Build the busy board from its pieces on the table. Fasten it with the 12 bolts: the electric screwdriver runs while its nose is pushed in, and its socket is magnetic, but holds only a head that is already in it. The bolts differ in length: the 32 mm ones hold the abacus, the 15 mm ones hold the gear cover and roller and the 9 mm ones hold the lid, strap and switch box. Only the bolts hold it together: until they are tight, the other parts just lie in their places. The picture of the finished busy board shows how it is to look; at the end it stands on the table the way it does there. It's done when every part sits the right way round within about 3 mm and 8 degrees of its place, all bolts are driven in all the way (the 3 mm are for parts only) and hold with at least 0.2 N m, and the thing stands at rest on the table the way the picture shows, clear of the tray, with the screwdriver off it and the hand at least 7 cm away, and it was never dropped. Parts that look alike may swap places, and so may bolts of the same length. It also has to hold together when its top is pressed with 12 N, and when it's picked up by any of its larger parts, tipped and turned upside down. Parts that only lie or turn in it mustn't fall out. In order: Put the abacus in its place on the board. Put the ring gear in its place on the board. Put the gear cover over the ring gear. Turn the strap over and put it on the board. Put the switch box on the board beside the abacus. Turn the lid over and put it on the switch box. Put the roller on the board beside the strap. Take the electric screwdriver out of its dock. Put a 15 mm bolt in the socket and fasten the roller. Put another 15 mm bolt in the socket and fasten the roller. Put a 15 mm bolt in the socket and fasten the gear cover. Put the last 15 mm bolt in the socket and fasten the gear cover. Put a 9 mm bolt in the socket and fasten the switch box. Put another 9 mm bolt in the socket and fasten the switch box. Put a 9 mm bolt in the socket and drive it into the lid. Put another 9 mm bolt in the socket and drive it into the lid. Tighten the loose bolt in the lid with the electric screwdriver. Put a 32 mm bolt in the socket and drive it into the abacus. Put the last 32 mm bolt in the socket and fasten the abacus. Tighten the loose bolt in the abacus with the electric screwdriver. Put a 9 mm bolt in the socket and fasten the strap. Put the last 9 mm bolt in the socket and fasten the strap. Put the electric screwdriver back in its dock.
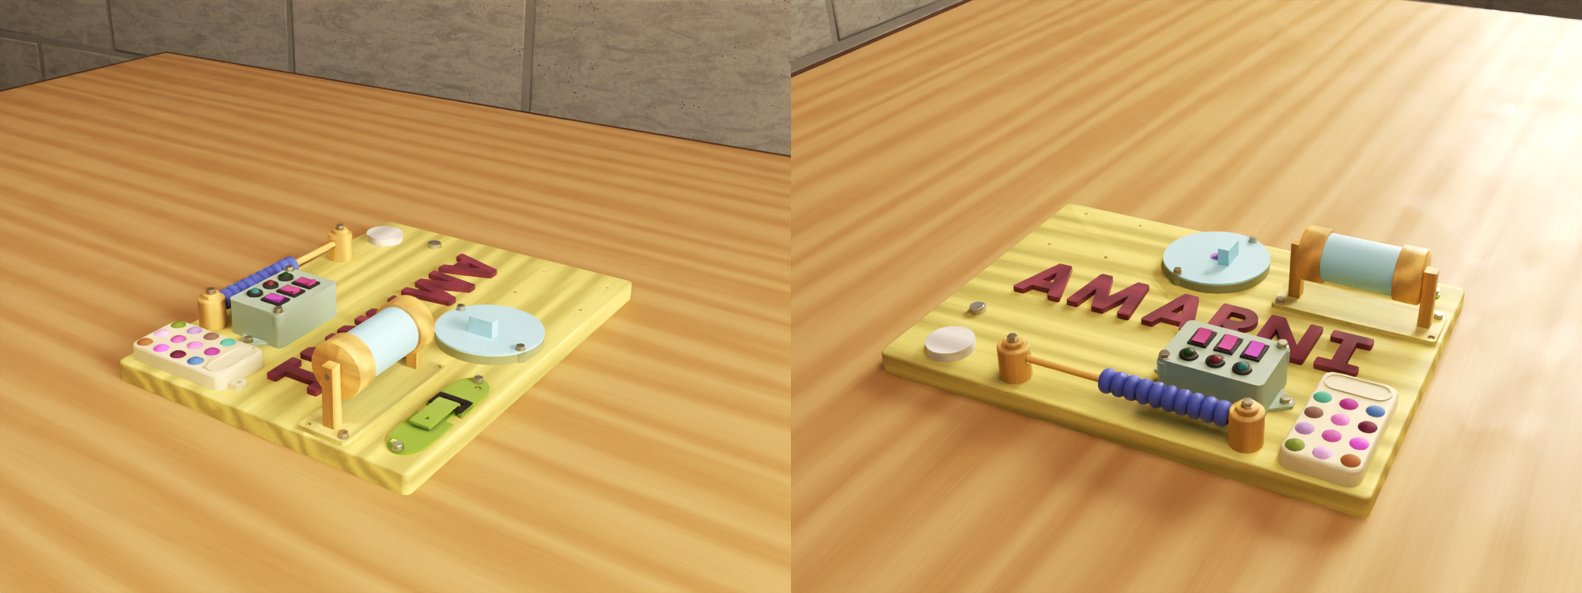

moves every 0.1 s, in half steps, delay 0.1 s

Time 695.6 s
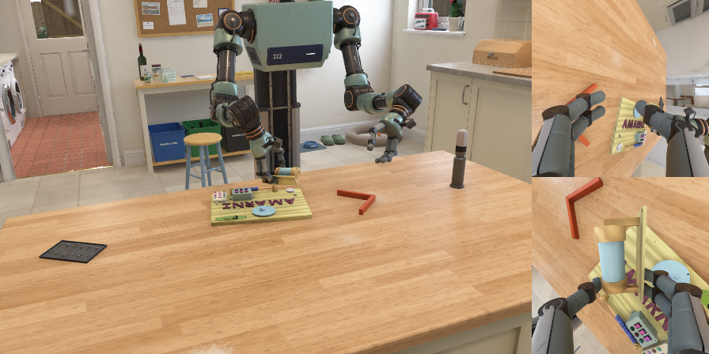C520 R507625594540589519448540425048t500468645i512533646m488533646e463587659 L581614597448561440438425478041t500530646i512471646m488471647e588591707

R593492500505508491500
R594492498505508491500
R596494499505508491500
R593492500505508489500
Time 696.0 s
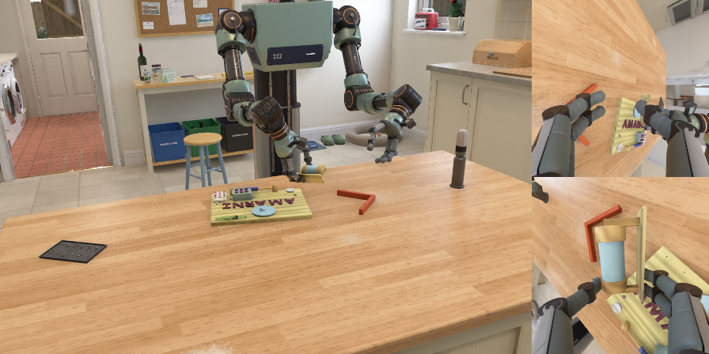C520 R527624593547586520446546429048t500468645i512533646m488533646e476585658 L581614597448561440438425478042t500530646i512471646m488471647e588591707

R593490502505508489500
R593492502505508491500
R592492504505508491500
R588492503505506491500
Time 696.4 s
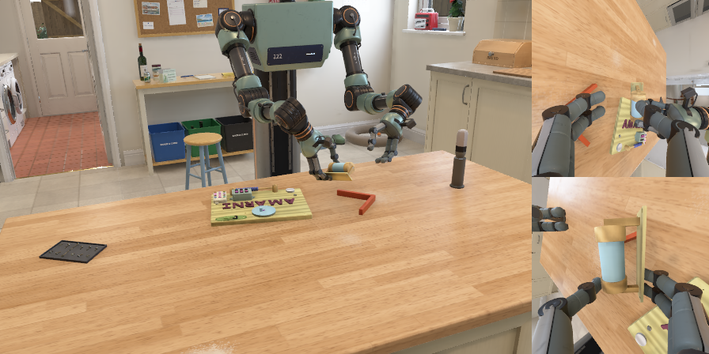C520 R548623593554581521446553435048t500468645i512533646m488533646e488580656 L581614597448561440438425478042t500530646i512471646m488471647e588591707

R576492502504506493500
R555492502502506494500
R534494503501504496500
R514496502
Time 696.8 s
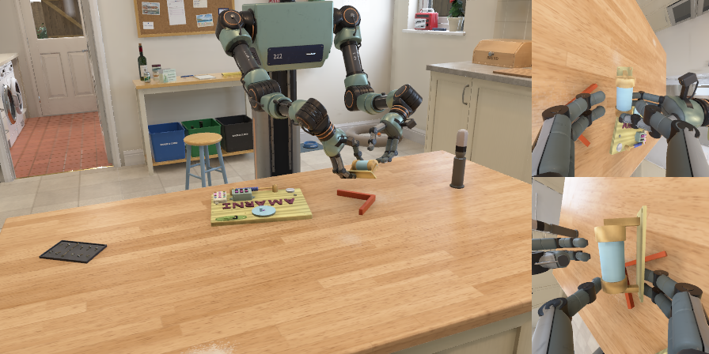C520 R565622593559577522446558439048t500468645i512533646m488533646e497575654 L581614597448561440438425478042t500530646i512471646m488471647e588591707

hold
hold
hold
hold
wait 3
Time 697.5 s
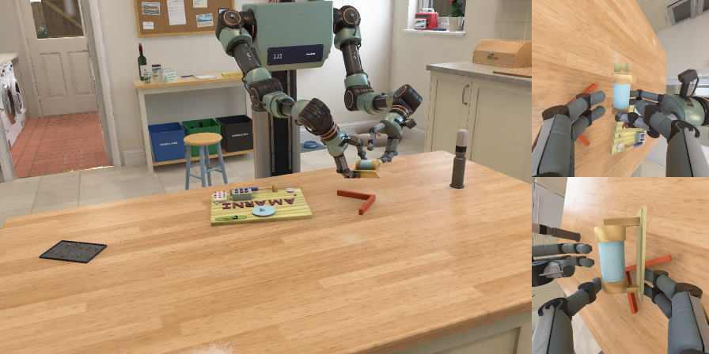C520 R567622593560577521446559440048t500468645i512533646m488533646e498574654 L581614597448561440438425478042t500530646i512471646m488471647e588591707

hold
B500497500
B500491500
B500485500
B500479500
